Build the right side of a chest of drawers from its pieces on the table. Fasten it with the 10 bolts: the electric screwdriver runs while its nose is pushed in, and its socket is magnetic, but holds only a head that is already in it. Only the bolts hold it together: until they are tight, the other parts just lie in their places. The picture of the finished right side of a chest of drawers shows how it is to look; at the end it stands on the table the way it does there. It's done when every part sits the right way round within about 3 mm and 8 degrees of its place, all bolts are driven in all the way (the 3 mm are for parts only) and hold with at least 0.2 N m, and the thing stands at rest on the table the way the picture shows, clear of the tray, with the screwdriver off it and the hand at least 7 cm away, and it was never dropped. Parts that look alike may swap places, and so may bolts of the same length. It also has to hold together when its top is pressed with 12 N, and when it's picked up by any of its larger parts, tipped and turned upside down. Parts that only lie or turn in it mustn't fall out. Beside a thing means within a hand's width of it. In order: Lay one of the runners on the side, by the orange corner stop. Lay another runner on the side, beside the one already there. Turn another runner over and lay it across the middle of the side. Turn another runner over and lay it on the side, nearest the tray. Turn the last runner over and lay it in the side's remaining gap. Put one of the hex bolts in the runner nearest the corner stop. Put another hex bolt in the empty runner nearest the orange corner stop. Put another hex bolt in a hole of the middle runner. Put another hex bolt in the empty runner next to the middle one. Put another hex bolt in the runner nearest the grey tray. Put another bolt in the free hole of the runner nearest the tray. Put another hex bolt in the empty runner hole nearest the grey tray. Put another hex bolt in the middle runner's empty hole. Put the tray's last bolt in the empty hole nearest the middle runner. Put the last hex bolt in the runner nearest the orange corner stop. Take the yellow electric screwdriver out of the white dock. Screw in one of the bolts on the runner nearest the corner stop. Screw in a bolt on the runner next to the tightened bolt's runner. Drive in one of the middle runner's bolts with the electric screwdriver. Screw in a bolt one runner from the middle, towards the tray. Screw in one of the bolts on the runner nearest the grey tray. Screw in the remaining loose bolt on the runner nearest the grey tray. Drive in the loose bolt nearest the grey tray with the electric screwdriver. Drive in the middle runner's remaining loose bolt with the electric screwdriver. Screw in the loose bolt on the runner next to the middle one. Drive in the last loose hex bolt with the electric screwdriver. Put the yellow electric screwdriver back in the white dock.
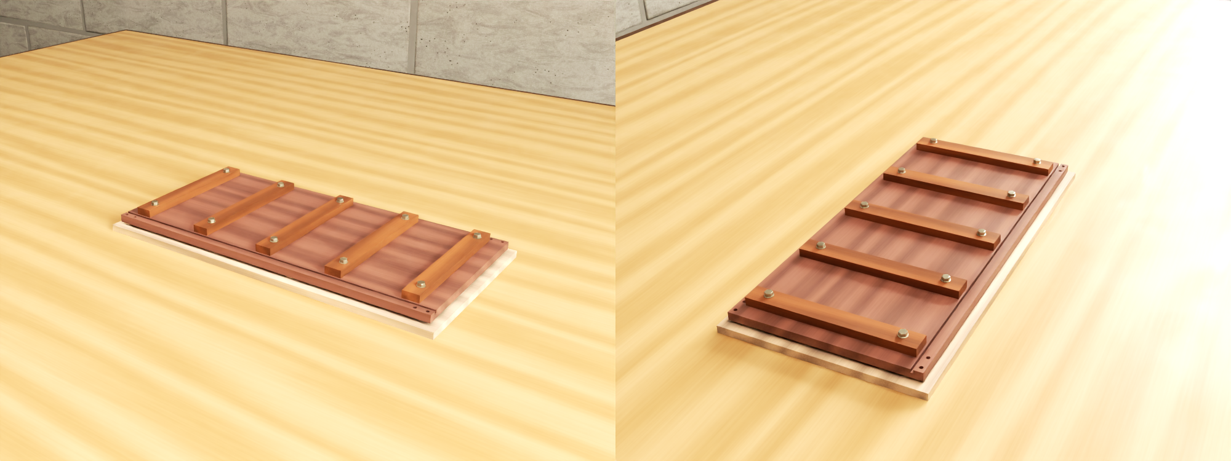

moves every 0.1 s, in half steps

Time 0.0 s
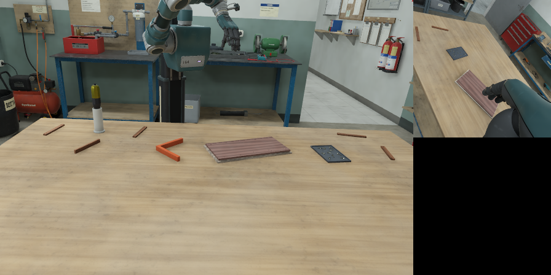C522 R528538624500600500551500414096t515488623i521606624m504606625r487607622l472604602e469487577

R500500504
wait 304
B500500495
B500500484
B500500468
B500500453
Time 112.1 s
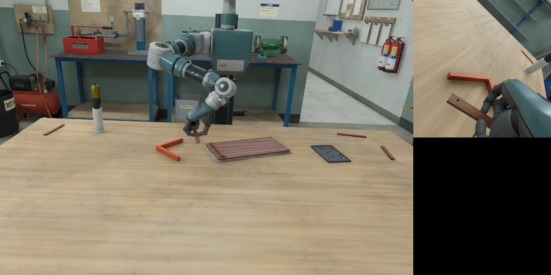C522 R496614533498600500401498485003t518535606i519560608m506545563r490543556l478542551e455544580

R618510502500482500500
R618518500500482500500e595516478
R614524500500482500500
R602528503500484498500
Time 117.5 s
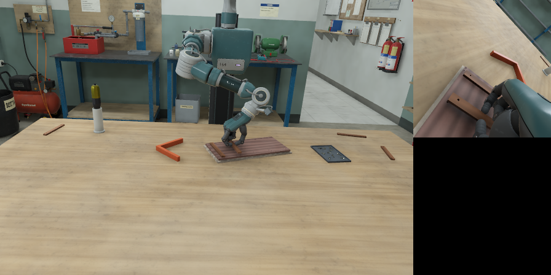C522 R530624534498600500406498467003t518534606i518560607m506545563r490543556l478542551e483551575

R502502504498500498500
R502502504498500498500
R502502502
R500502502496500500500
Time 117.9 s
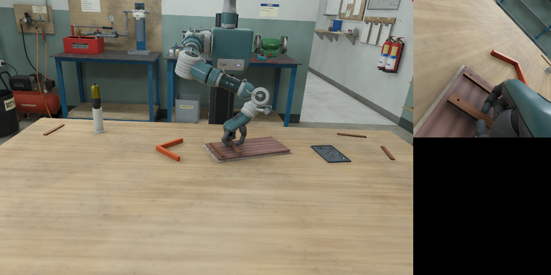C522 R530624534499600499406498467003t518534606i518560607m506545563r490543556l478542551e483552575

R500502502
R500502502496500498500
hold
R500502500498502498500
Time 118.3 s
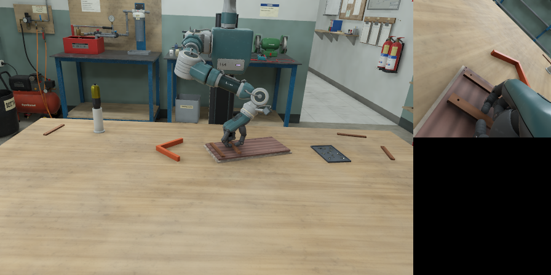C522 R530625534500600496406498467003t518534606i518560607m506545563r490543556l478542551e482552575

R500502500498502500500
R500502502
R502502502498500500500
hold
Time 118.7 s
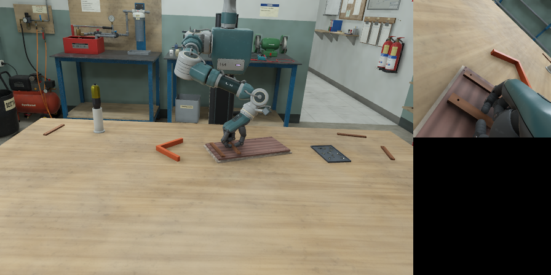C522 R530625533500600495405498468003t518534606i518560607m506545563r490543556l478542551e482553575

hold
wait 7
Rt500505497
hold
hold
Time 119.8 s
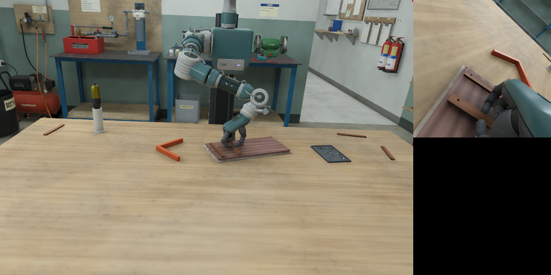C522 R530625533500600495405498468003t518534606i518560607m506545563r490543556l478542551e482553575

hold
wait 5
Rt500505498
hold
hold
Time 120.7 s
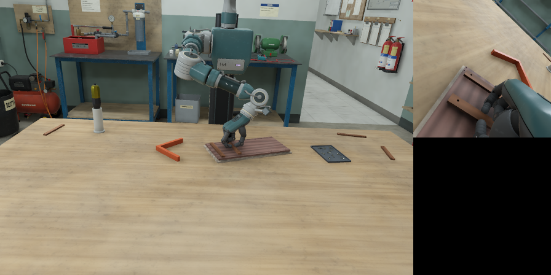C522 R530625533500600495405498468003t517534606i518560607m506545563r490543556l478542551e482553575

hold
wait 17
R500498502500498500500e500492498
hold
R500498502498498500500
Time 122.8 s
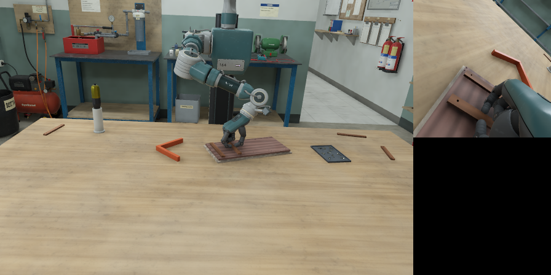C522 R530625533500600495406498467003t517534606i518560607m506545563r490543556l478542551e482552575

R502498502498498500500
R500498500
R500498500500496500500
hold
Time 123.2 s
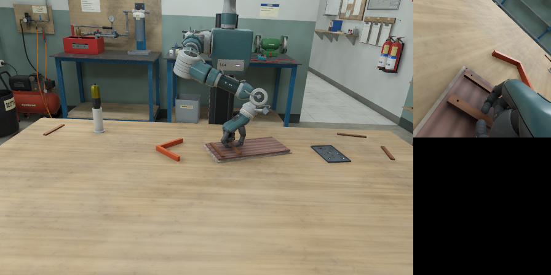C522 R529625533500600494406498466003t517534606i518560607m506545563r490543556l478542551e481551575

R502500502
hold
hold
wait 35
R502500500500502500500
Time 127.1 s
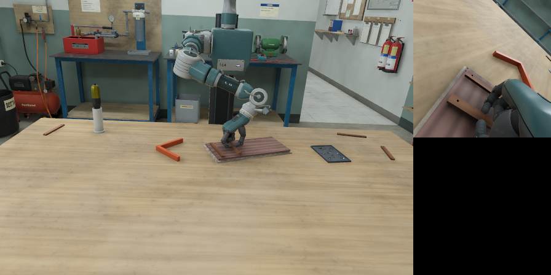C522 R530625533500600494406498465003t517534606i518560607m506545563r490543556l478542551e481551575

R502500500500504500500
R502502502
R502504502
R502504502
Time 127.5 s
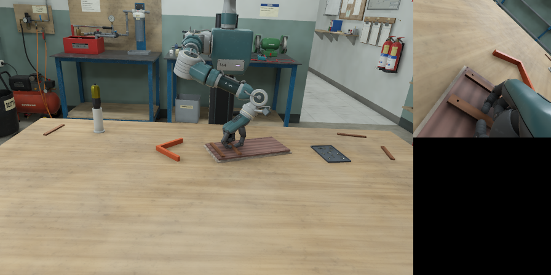C522 R530626533500600494406499467003t517534606i518560607m506545563r490543556l478542551e482552575

hold
R502502502
Rt500504498i501496498
R500502502t500501500i500499500
Rt500499500i500501500
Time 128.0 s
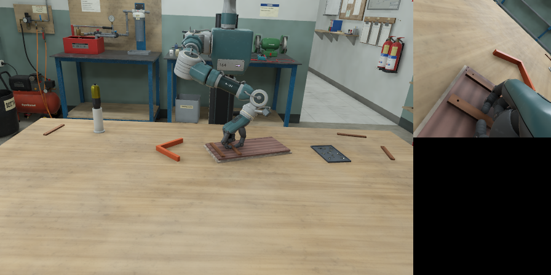C522 R530626533500600494406499467003t517534606i518560607m506545563r490543556l478542551e482552575

Rt500498500i500502500
Rt500497500i500503500
R502500502t500495500i499505500m500499502r500499502l500499501
Rt500495500i499505500m500499506r501498506l500499503
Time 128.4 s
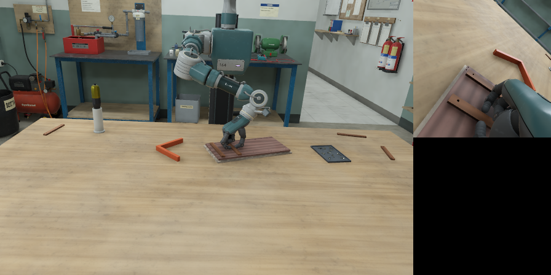C522 R530627533500600494406499467008t517531606i518563607m506545563r489543556l478541551e482552575

Rt500496501m500498507r500499504l500499503
Rt500497501m500499507r500499505l500499505
Rm500500506r500499505l500499505
hold
